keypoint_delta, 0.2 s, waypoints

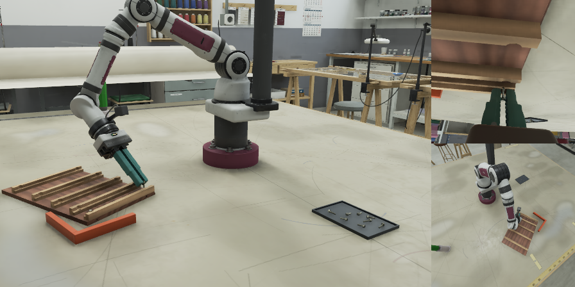R -179 342 927, 62 67 -41, 55 0 83, 6. Camera 379, 0 26 97, 100 0 0

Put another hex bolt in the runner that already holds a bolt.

R504501498503499505496499495
